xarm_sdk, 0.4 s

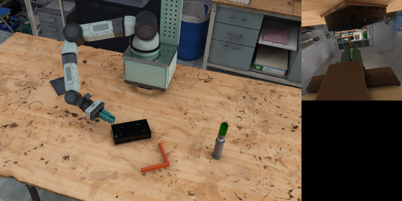R 424 -55 95, 18 97 -17, -98 18 -1, 8. Camera 1398 423 1161, -72 -21 -66, -30 95 3
arm.set_servo_cartesian([423.8, -54.7, 95.1, -176.1, 80.0, -96.6])
arm.set_gripper_position(75)

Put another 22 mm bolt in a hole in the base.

arm.set_servo_cartesian([425.3, -50.4, 86.9, -174.9, 80.7, -94.9])
arm.set_gripper_position(0)
